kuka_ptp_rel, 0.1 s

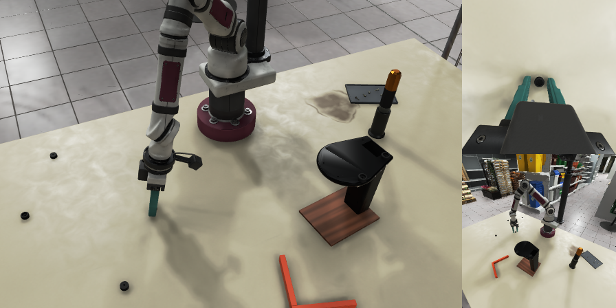R joints 47 40 117 -32 25 84, 224 -296 16, -7 -16 -98, -92 39 0, 30. Camera 937 -445 871, -65 32 -69, 42 91 2

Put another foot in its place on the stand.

; hold
